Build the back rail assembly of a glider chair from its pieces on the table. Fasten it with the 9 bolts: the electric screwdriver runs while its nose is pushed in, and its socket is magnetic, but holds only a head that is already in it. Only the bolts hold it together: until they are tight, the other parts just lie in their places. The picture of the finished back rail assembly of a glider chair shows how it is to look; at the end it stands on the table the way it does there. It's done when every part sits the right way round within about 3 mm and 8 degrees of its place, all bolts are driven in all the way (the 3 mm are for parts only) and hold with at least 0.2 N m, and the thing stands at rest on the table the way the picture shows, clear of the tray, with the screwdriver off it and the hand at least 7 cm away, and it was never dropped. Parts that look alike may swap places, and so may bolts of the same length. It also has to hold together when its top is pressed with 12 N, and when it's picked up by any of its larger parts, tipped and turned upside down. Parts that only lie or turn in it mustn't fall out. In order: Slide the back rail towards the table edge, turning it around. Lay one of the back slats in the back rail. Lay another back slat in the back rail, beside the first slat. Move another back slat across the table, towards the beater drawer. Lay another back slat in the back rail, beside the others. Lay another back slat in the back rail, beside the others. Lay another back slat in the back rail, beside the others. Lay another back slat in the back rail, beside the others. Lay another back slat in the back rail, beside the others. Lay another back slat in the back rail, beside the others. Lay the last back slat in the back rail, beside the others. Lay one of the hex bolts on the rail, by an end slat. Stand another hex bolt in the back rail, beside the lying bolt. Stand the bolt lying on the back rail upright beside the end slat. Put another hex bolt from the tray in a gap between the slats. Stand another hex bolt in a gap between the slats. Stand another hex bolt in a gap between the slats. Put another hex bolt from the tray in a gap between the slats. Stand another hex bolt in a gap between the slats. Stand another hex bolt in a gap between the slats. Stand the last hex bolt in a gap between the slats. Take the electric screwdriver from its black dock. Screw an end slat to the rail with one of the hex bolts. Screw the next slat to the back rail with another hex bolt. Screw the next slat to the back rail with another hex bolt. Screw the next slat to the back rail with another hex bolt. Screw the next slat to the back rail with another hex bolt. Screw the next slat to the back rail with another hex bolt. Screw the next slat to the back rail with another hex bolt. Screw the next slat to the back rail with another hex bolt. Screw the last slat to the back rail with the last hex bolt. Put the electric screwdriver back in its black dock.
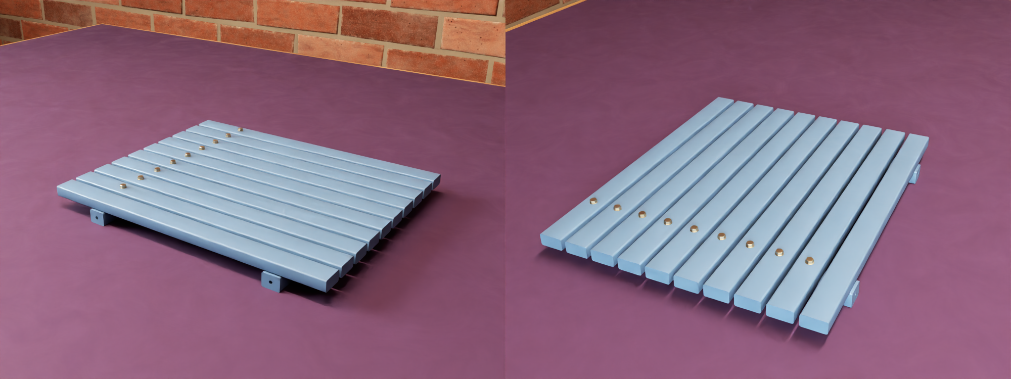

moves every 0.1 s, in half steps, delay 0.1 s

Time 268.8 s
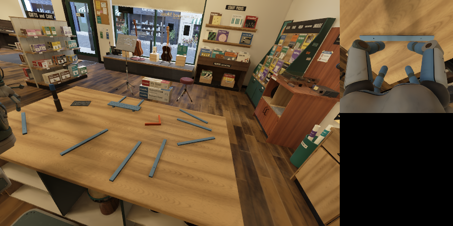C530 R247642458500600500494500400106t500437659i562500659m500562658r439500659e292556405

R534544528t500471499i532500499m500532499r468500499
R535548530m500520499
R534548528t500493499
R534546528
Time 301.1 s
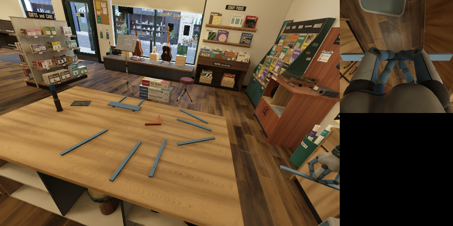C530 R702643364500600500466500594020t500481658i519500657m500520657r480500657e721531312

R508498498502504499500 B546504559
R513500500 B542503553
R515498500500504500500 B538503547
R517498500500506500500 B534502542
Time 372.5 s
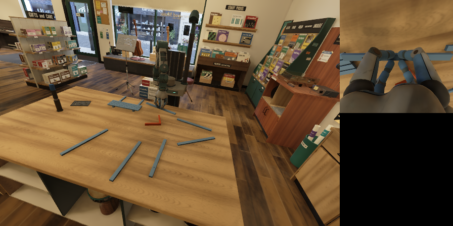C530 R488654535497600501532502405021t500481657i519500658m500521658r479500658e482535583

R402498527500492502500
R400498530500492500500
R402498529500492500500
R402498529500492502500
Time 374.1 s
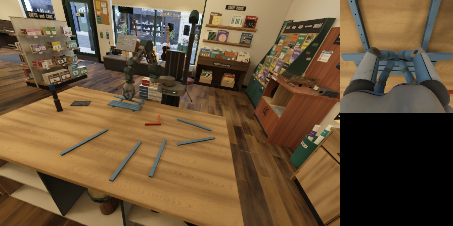C530 R414655565495600501553504415020t500481657i519500658m500521658r479500658e449538602

R498520500
R500512500
hold
hold
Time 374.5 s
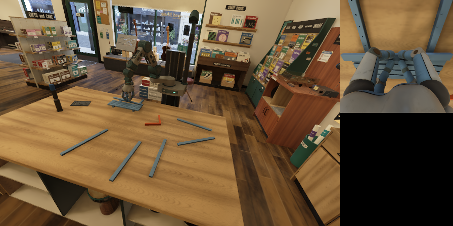C530 R412660566495600501553504415020t500481657i519500658m500521658r479500658e446540600

hold
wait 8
R500502500
R500506500
R500508500
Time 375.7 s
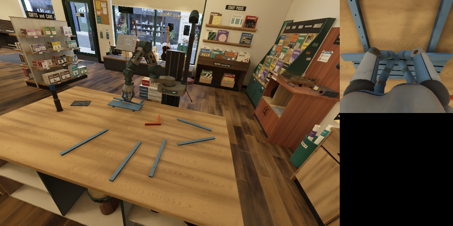C530 R412660566494600501553504415020t500481657i519500658m500521658r479500658e446540600

R500506500
R500504500
R500504502
R500504502
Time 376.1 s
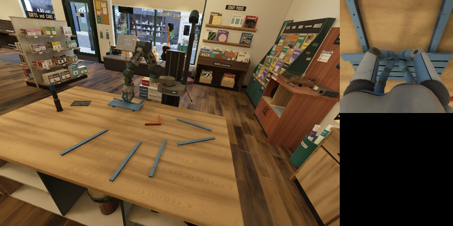C530 R412662566494600501553504415020t500481657i519500658m500521658r479500658e446541599

hold
hold
R500500500500498500500
Rt500521488
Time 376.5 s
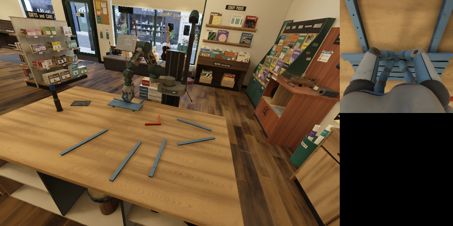C530 R412662566495600501553503416020t500481657i519500658m500521658r479500658e445541600

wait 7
Rt500518490i473500484m500473484r528500484
Rt500514493i479500488m500478488r522500488
Rt500513493i480500489m500480489r521500489
Rt500509496i487500493m500486493r515500493
Rt500502499i496500498m500494498r506500498
Rt500499500i501500500m500499500r501500499
hold
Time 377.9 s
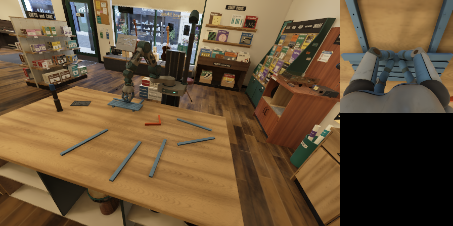C530 R412662566495600501554503416021t500481657i519500658m500521658r479500658e445541600

R500500500
Rt500499500i502500499m500500499r500500499
Rr499500500
Rt500497500i503500500m500503500r497500500
Rt500498500
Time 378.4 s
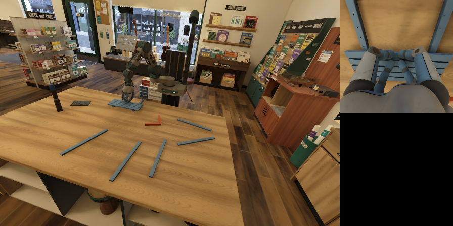C530 R412662566495600501554504416025t500478658i522500657m500521657r479500657e445541600

Rt500496500i504500500m500505500r495500500
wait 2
Rr499500500
Rt500493500i507500500m500507500r493500500
hold
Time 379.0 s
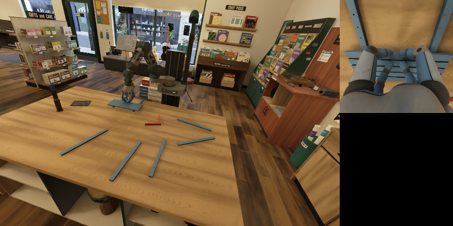C530 R412662566495600501554504416032t500475658i525500657m500526657r474500657e445541600

hold
Rt500498500
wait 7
R502498500
R501492498
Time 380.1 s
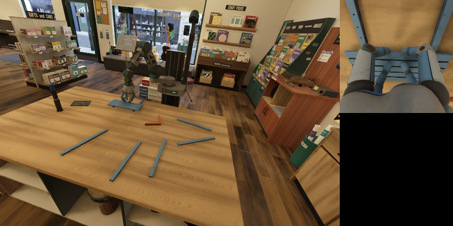C530 R412662566495600501554504416045t500468658i532500657m500532657r468500657e445541600

R498478492
R496464483500500498500
R493456471499500496500
R490452461500500494500
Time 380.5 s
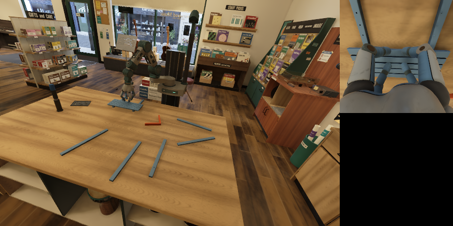C530 R412658564495600501554503416045t500468658i532500657m500532657r468500657e447539601

R490456461500500494500
R493468471499500494500
R496482483
hold
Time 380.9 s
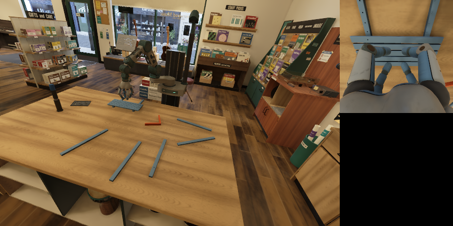C530 R410649557499600500554501416045t500468658i532500657m500532657r468500657e447539600

hold
hold
R500500500
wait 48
R507500494500502500500
R517498485e503502497
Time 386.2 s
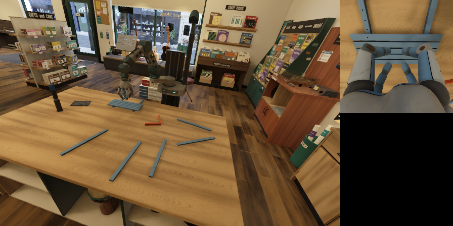C530 R410648556500600500554500416046t500468658i532500657m500532657r468500657e447539599

R536496470
R555494457500502500500
R574494444500504500500
R582494440500504500500
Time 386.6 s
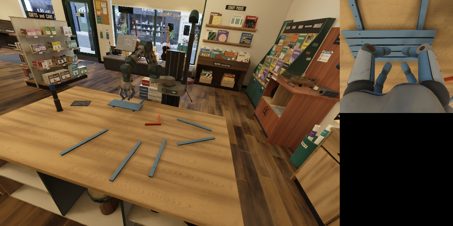C530 R417647550500600500553500415046t500468658i532500657m500532657r468500657e450539597

R584496439500504500500
R581494438500504500500
R584494439
R586494443500504498500
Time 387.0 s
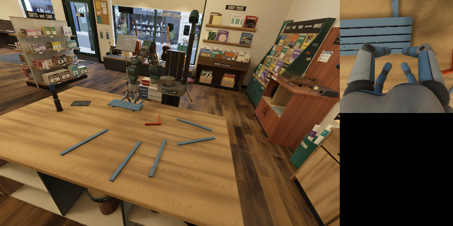C530 R437646535499600500549500413046t500468658i532500657m500532657r468500657e461538588

R589494446
R588492449500504500500
R588492450500504500500
R589492452
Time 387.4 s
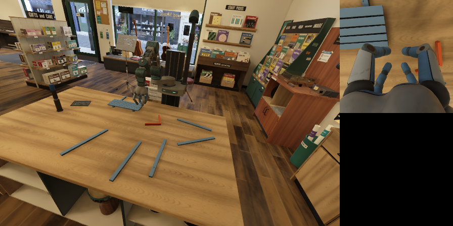C530 R456644524499600500547500412046t500468658i532500657m500532657r468500657e470538580

R591494454500502500500
R592496456500504500500
R594498455500504500500
R594496457500504498500
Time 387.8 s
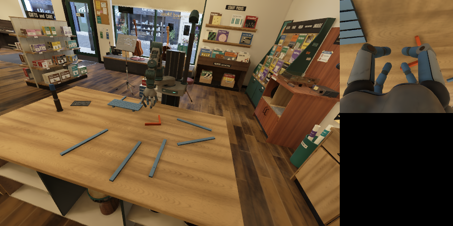C530 R475643514499600500545500410046t500468658i532500657m500532657r468500657e480539573

R598494463500504498500e543510473
R597492467
R597492469500502500500
R599494466500504500500
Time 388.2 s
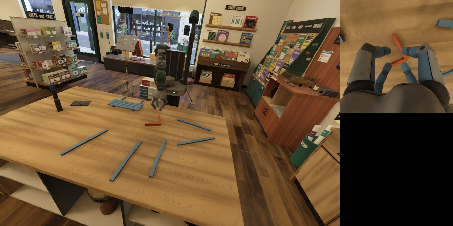C530 R496642506500600500542500409046t500468658i532500657m500532657r468500657e490541567

R599498466500504500500
R597498469500504500500
R598496473
R599494477498504499500
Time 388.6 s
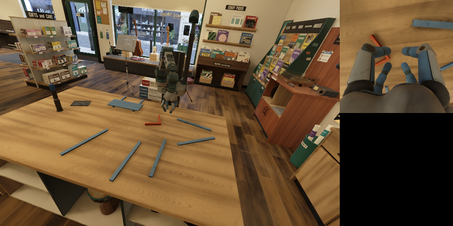C530 R517641499499600501540501408046t500468658i532500657m500532657r468500657e503544560

R600492480
R601492482500504500500
R603492484500504500500
R601494484
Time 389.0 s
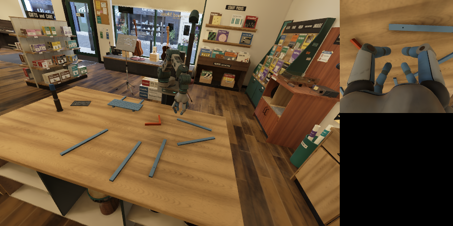C530 R536640495500600500537501407046t500468658i532500657m500532657r468500657e512546557

R598494487500502498500
R594494486500504500500
R579496488
R556498492
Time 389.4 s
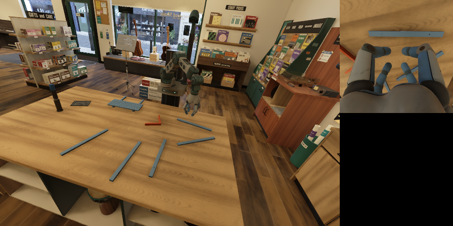C530 R560638492499600501535501406046t500468658i532500657m500532657r468500657e529552552

R530500494498502499500
hold
R502500500e496506499
hold
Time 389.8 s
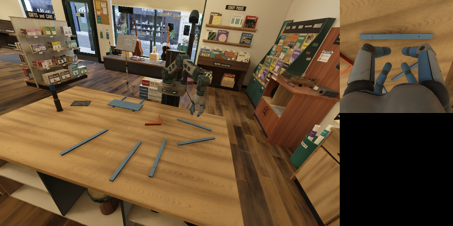C530 R566638491500600500534500406046t500468658i532500657m500532657r468500657e531554551

hold
hold
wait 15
Rt500499500i501500500m500501500r499500500
R500504498t500487500i513500500m500513500r487500500
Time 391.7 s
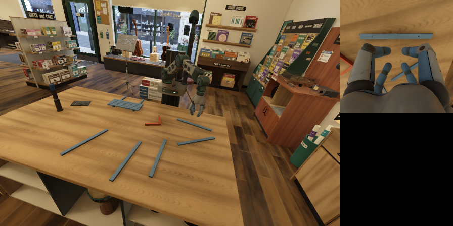C530 R566638491500600500534500406046t500468658i532500657m500532657r468500657e531554551

R499510496t500475500i525500500m500525500r475500500
R497522495t500470500i534500500m500534500r466500500
R496532493t500465500i538500500m500538500r463500500
R494540491t500463499i539500499m500539499r461500499
